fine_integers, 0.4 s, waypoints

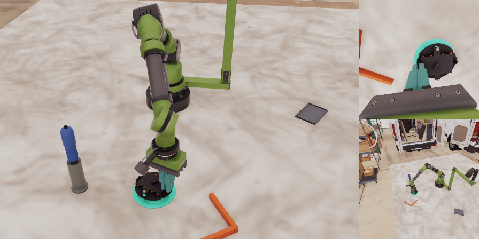R 491 78 54, -2 1 -100, -35 -94 0, 5. Camera 1184 208 787, -80 -11 -59, -13 99 0
49119,7843,5388,-30864,5615,383,466

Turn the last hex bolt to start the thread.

49094,7837,5354,-30875,5631,312,17
